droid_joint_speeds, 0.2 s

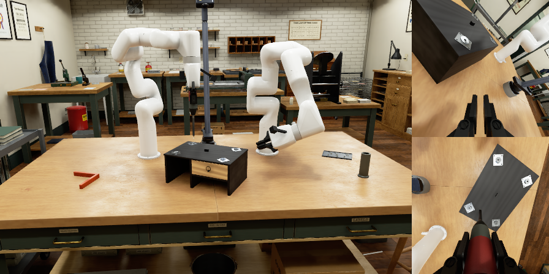R joints 61 -20 -16 114 -6 84 -46, 349 -79 365, 2 1 -100, 100 4 2, 36. L joints 14 7 -33 143 51 88 -110, 345 237 138, -25 -88 -40, -74 -9 66, 10. Camera 1756 -84 585, -96 4 -27, 5 100 -1

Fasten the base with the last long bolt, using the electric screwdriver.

[-0.01, -0.15, -0.47, 0.12, -0.18, -0.02, -0.40, 1.00, -0.11, 0.01, -0.21, -0.15, -0.26, -0.15, 1.16, 0.89]
